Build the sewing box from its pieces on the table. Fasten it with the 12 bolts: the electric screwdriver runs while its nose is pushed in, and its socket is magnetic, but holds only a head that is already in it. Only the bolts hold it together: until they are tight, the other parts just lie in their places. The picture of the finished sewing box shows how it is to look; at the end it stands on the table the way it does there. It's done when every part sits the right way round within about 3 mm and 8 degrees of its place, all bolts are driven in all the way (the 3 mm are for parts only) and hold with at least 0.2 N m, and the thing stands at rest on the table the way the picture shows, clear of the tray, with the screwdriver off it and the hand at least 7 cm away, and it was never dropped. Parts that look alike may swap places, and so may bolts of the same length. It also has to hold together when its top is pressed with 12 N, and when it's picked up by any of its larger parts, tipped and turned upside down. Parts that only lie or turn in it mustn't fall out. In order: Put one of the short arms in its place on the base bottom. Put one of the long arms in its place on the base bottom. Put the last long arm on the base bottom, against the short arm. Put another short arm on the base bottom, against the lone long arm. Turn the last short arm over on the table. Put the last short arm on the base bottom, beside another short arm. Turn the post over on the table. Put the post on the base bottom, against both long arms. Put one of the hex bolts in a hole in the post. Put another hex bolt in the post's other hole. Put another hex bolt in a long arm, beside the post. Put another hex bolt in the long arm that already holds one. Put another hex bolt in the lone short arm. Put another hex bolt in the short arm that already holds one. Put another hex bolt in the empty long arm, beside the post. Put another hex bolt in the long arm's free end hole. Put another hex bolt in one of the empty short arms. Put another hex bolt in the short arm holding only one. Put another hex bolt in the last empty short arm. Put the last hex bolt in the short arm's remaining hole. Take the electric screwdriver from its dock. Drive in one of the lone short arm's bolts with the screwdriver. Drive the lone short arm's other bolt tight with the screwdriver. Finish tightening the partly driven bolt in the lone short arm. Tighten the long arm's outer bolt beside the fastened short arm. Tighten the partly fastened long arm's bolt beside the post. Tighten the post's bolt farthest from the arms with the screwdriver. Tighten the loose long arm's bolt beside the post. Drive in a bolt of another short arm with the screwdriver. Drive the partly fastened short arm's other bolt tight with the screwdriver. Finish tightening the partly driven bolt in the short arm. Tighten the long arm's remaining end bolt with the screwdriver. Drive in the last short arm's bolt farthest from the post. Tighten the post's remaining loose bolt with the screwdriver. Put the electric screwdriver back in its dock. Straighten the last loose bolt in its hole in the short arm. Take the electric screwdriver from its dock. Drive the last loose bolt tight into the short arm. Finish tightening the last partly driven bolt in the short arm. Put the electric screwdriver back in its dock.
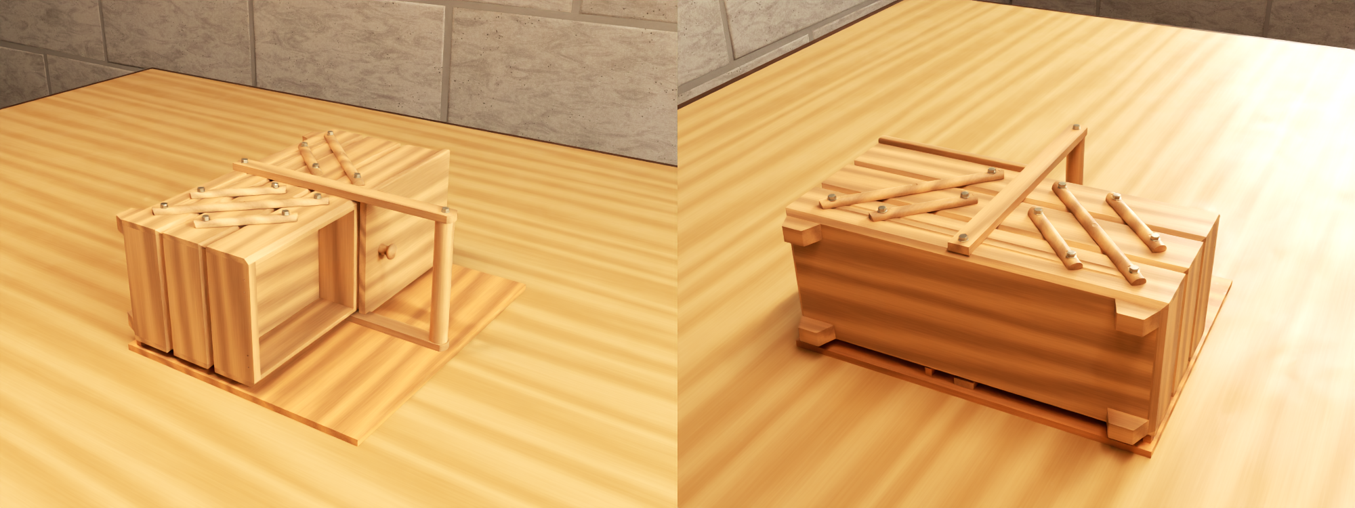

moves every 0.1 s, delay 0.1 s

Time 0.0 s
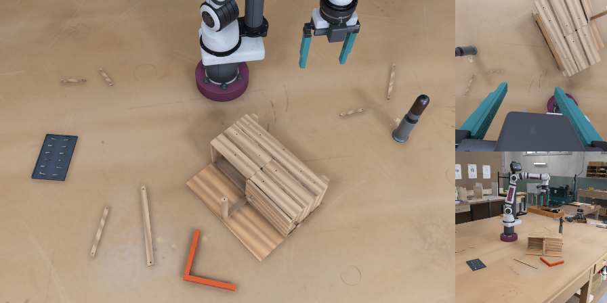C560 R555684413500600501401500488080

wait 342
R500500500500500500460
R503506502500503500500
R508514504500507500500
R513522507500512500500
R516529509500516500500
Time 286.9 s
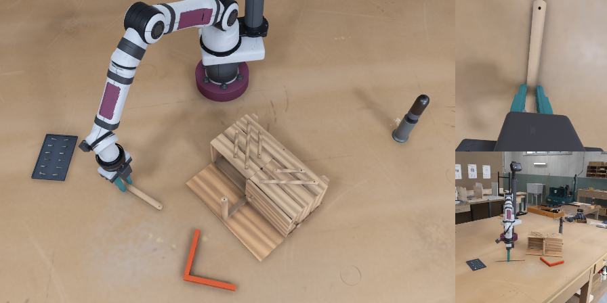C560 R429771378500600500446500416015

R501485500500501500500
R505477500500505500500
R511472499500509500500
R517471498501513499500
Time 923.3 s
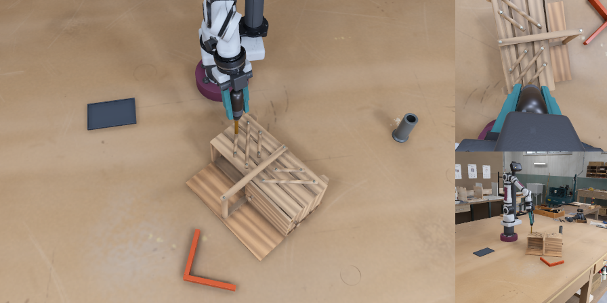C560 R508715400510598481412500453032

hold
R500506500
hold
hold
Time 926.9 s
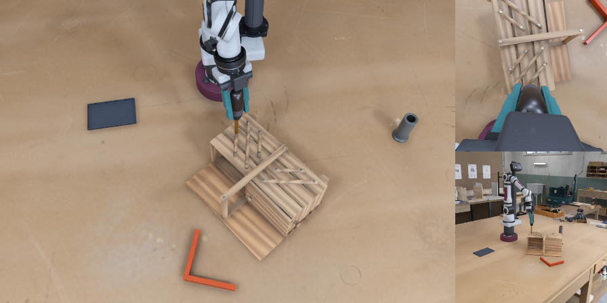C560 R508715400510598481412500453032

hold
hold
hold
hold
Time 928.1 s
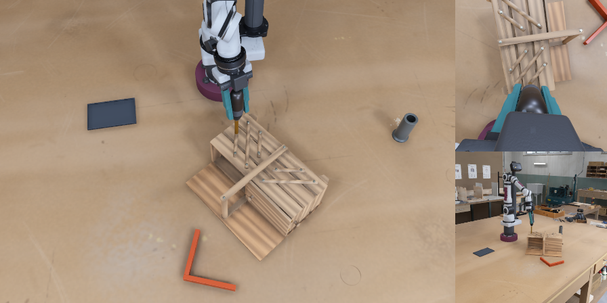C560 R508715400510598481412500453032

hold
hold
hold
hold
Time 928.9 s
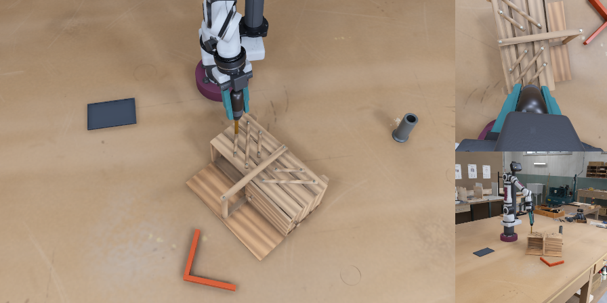C560 R508715400510598481412500453032

hold
hold
hold
hold
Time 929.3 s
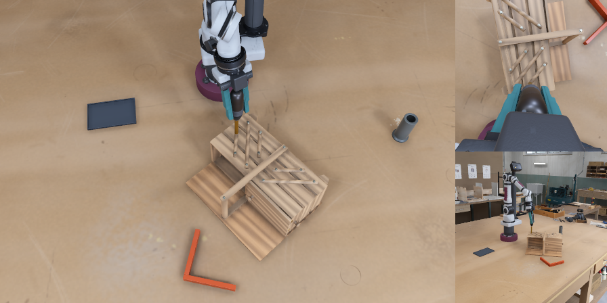C560 R508715400510598481412500453032

hold
hold
hold
hold
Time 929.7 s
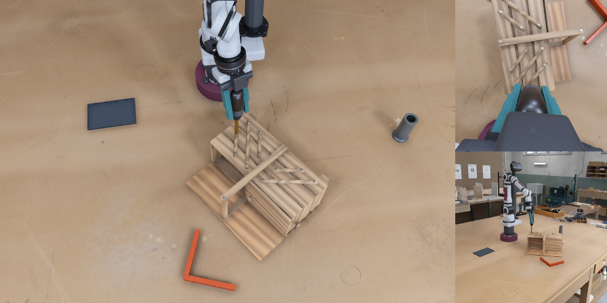C560 R508715400510598481412500453032

hold
hold
hold
hold
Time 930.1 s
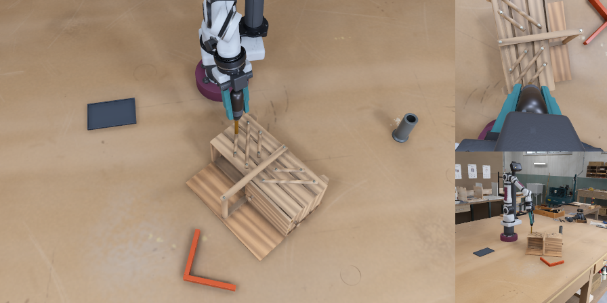C560 R508715400510598481412500453032

hold
hold
hold
hold
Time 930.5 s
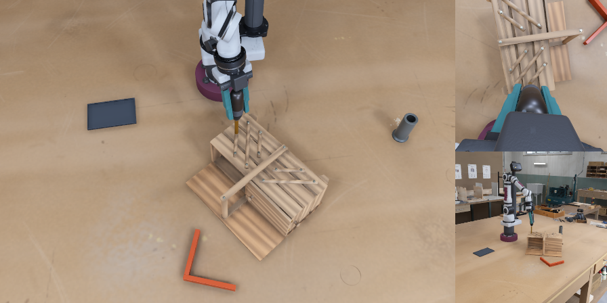C560 R508715400510598481412500453032

hold
hold
hold
hold
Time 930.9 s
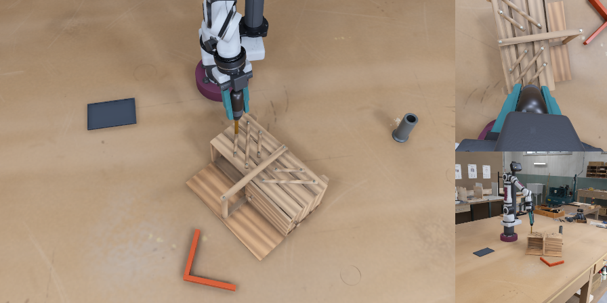C560 R508715400510598481412500453032

hold
hold
hold
hold
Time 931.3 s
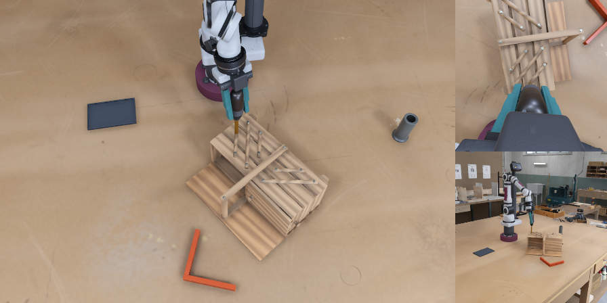C560 R508715400510598481412500453032

hold
hold
hold
hold
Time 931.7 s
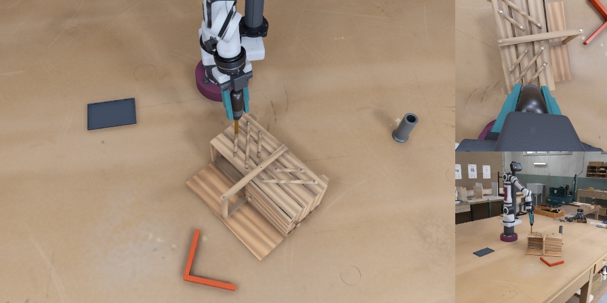C560 R508715400510598481412500453032

hold
hold
hold
hold
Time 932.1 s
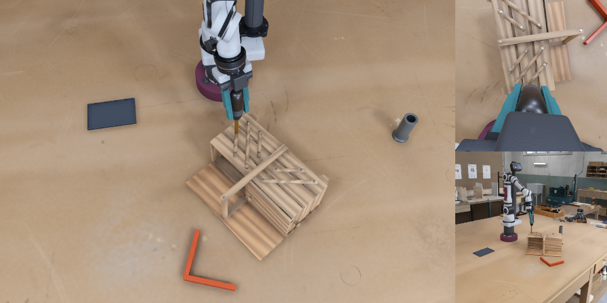C560 R508715400510598481412500453032

hold
hold
hold
hold
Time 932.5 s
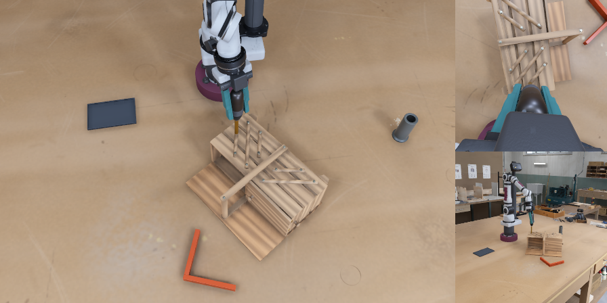C560 R508715400510598481412500453032

hold
hold
hold
hold
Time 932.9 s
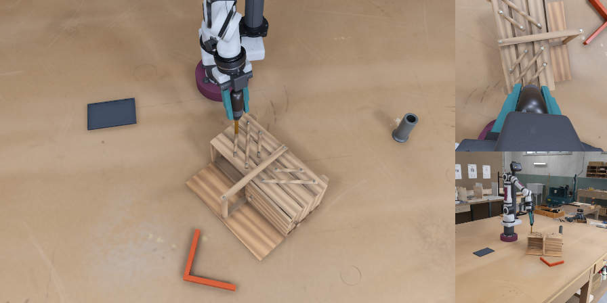C560 R508715400510598481412500453032

hold
hold
hold
hold
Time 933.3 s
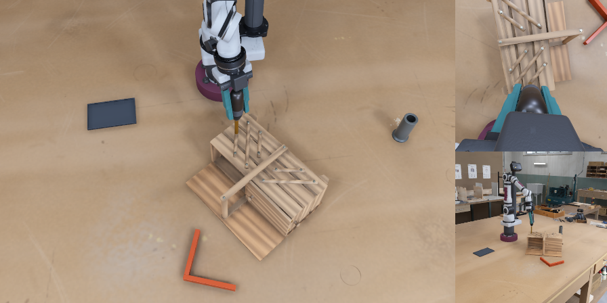C560 R508715400510598481412500453032

hold
hold
hold
hold
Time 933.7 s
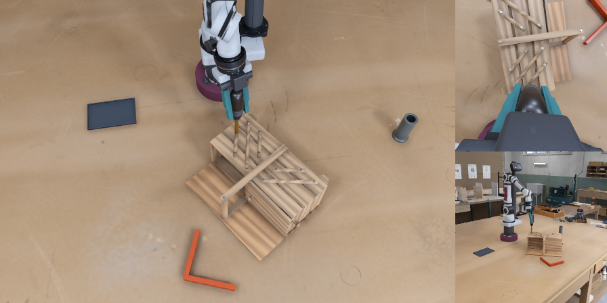C560 R508715400510598481412500453032

hold
hold
hold
hold
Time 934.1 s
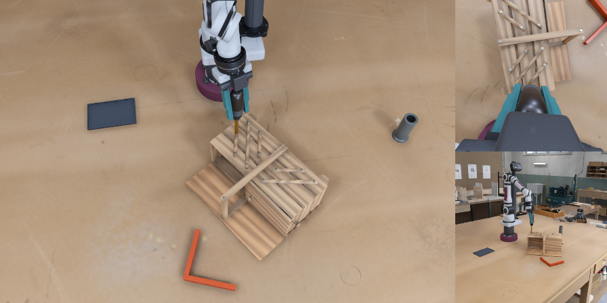C560 R508715400510598481412500453032

hold
hold
hold
hold
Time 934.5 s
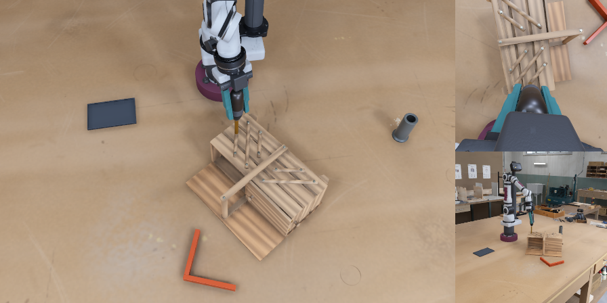C560 R508715400510598481412500453032

hold
hold
hold
hold
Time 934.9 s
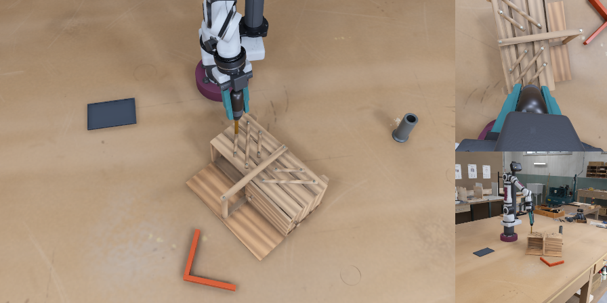C560 R508715400510598481412500453032

hold
hold
hold
hold
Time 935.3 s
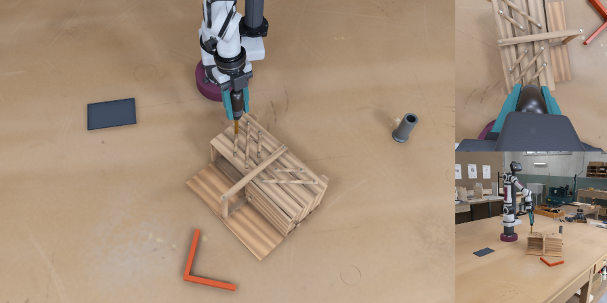C560 R508715400510598481412500453032

hold
hold
hold
hold
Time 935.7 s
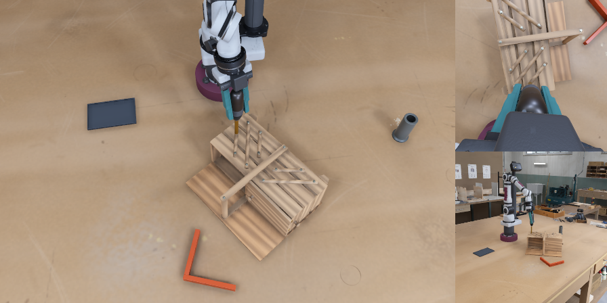C560 R508715400510598481412500453032

hold
hold
hold
hold
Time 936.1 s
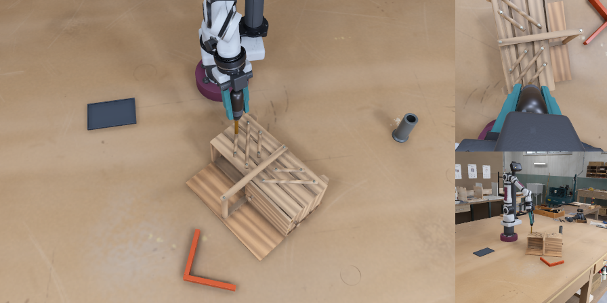C560 R508715400510598481412500453032

hold
hold
hold
hold
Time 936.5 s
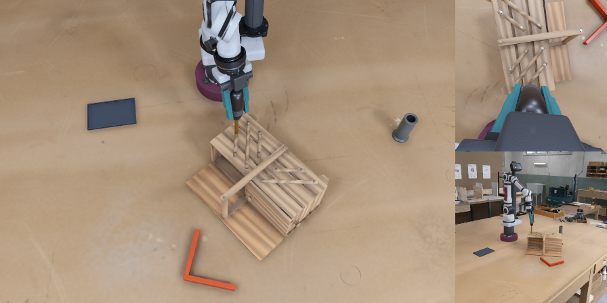C560 R508715400510598481412500453032

hold
hold
hold
hold
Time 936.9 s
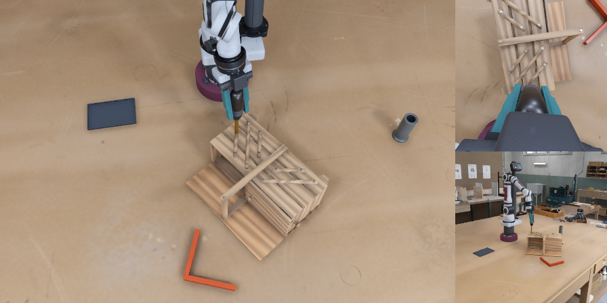C560 R508715400510598481412500453032

hold
hold
hold
hold
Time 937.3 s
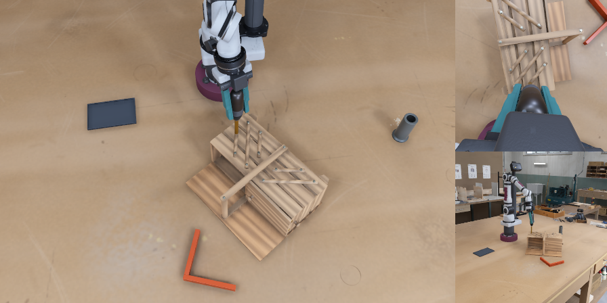C560 R508715400510598481412500453032

hold
hold
R500503500
R500489500
R500476498
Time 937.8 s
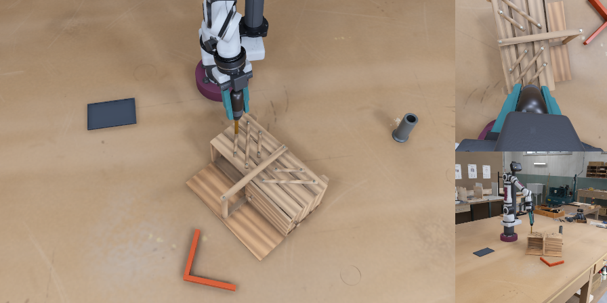C560 R508714400510598481412500453032

R500481489
R499492479
R498499471
R497501467
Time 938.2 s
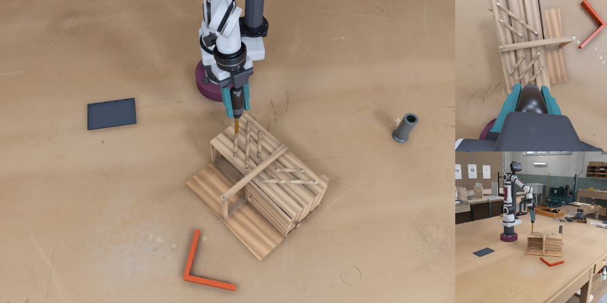C560 R507708393510598482412501452032

R498505474
R499509485
R499506493
hold
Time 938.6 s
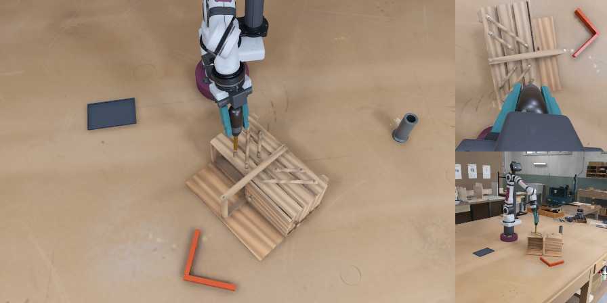C560 R507711384511598482412501452032

hold
hold
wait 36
R500500500
R500503500
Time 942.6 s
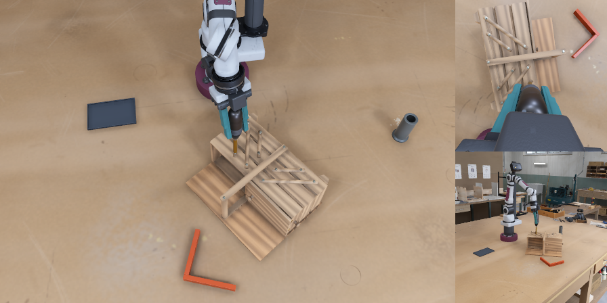C560 R507711384510598481412500452032

R500505500
R500505500
R500505501
R500506500
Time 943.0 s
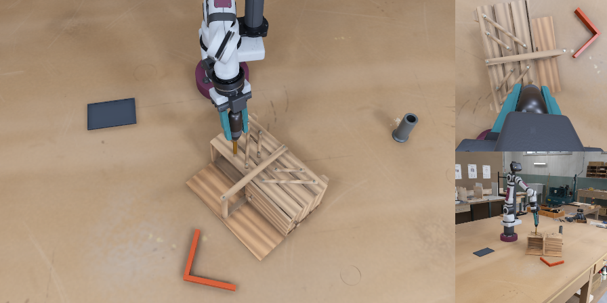C560 R507713384510598481412500453032

hold
hold
R500504500
hold
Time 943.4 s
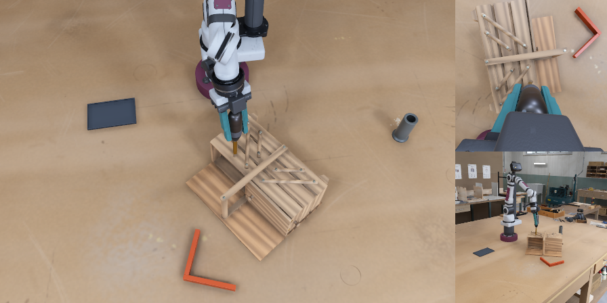C560 R506714384510598481412500453032

R500504500
hold
R500504500
R500505500
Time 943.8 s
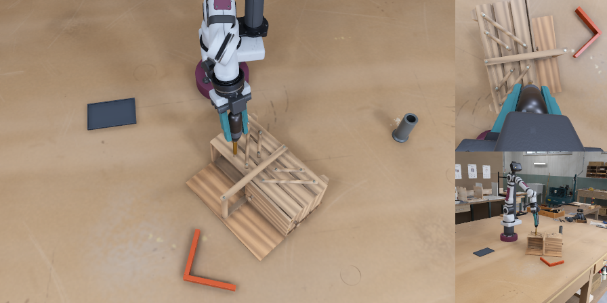C560 R506715384510598481412500453032

hold
hold
hold
R500505500
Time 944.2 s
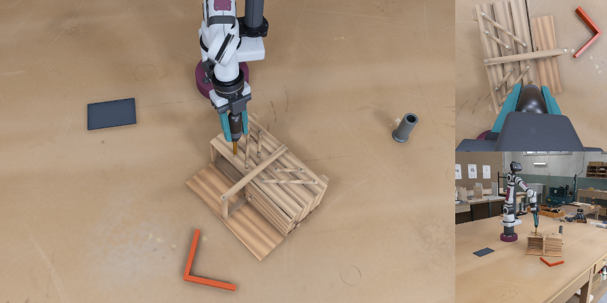C560 R506715384510598481412500453032

hold
R500505500
hold
R500506500
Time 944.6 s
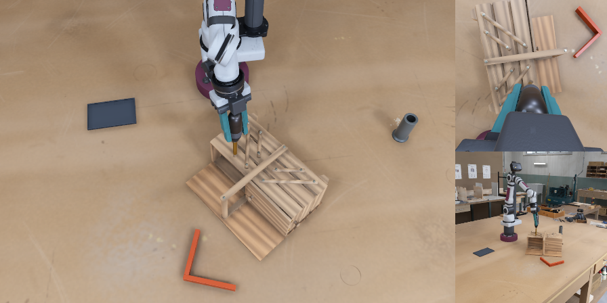C560 R507715384511598481412500452032

hold
R500505500
hold
hold
hold
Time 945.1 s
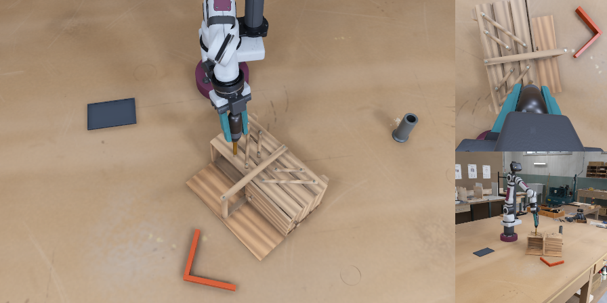C560 R506715384511598481412500452032

hold
hold
hold
hold
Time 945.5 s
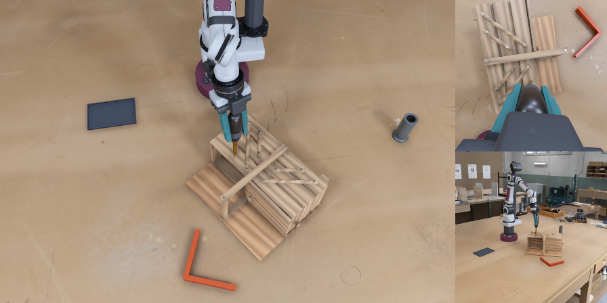C560 R506715384511598481412500453032

hold
hold
hold
hold
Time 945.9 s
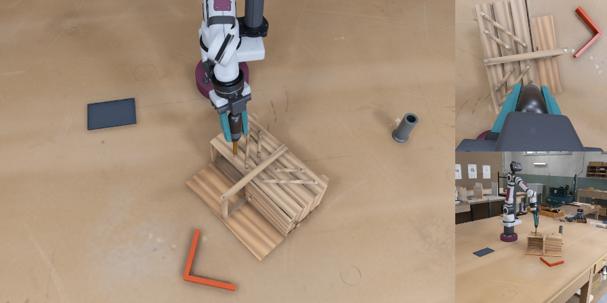C560 R506715384511598481412500453032

hold
hold
hold
hold
hold
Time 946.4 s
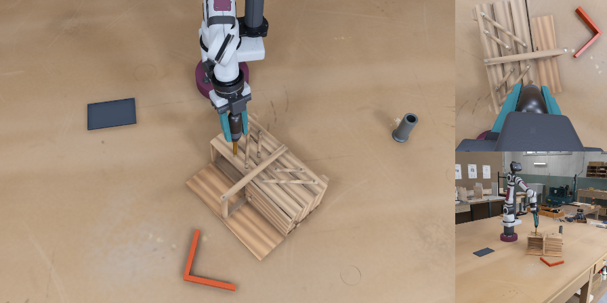C560 R506715384511598481412500453032

hold
hold
hold
hold
hold
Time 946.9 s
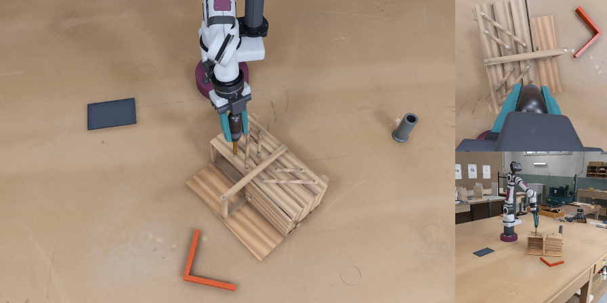C560 R506715384511598481412500453032

hold
hold
hold
hold
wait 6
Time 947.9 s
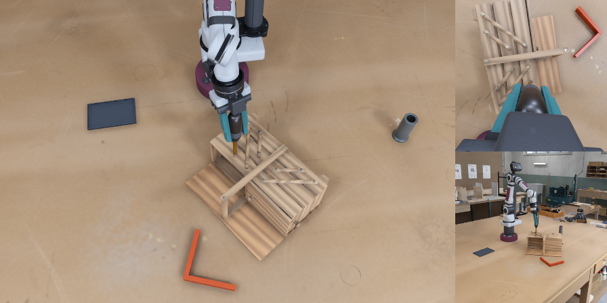C560 R506715384511598481412500453032

R500493500
R501478501
R503480511500502499500
R506491524501505497500
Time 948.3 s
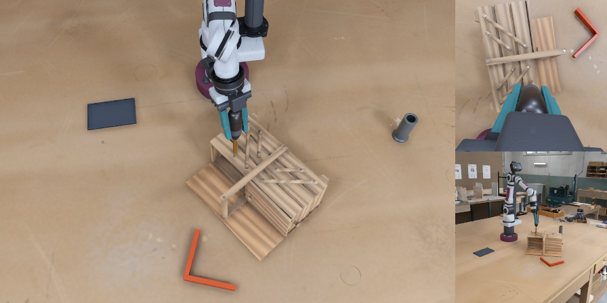C560 R507709385511598481412500453032

R510499536503508494500
R512501545504510493500
R510504540503509494500
R507507528503506496500
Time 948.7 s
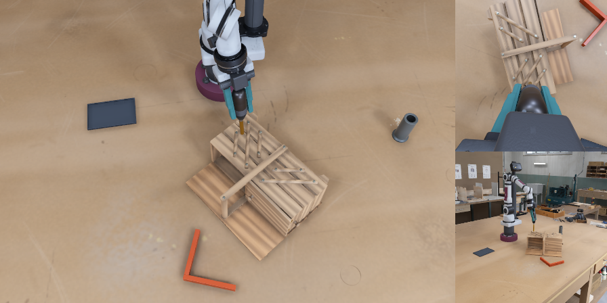C560 R511709401516597482407509464032

R504505515503503498500
hold
hold
hold
